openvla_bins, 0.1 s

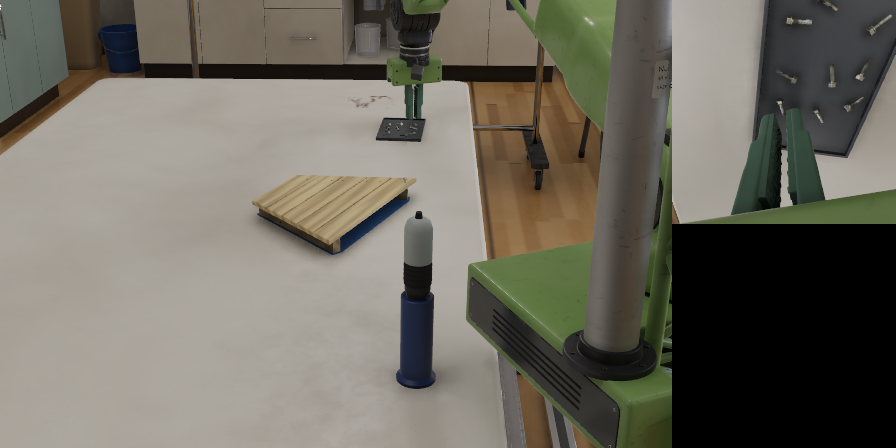R 171 -229 2070, 2 92 40, -97 12 -23, 8. Base. Camera 1381, -2 -92 -39

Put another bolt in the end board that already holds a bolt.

128 129 128 128 128 128 19 128 128 128
